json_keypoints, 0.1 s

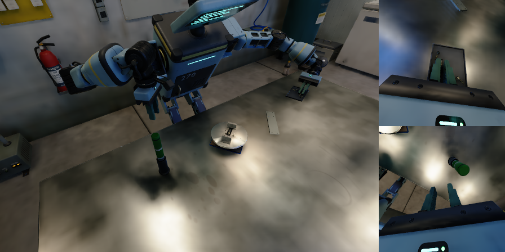R 413 -370 267, 0 0 -100, 72 -69 0, 28. L 440 567 21, 21 -77 -60, -97 -26 0, 8. Base. Camera 934 -509 674, -65 35 -68, 52 86 -5
{"right": {"points": [412.7, -369.4, 386.5, 395.5, -353.1, 266.5, 430.0, -386.3, 266.6]}, "left": {"points": [414.9, 659.8, 93.2, 426.1, 563.5, 21.0, 453.3, 570.9, 20.9]}, "base": [0.0, 0.0, 0.000]}

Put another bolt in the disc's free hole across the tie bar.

{"right": {"points": [412.6, -369.4, 386.6, 395.5, -353.1, 266.6, 429.9, -386.4, 266.7]}, "left": {"points": [414.4, 657.1, 105.9, 430.1, 562.5, 33.0, 449.6, 567.8, 33.1]}}
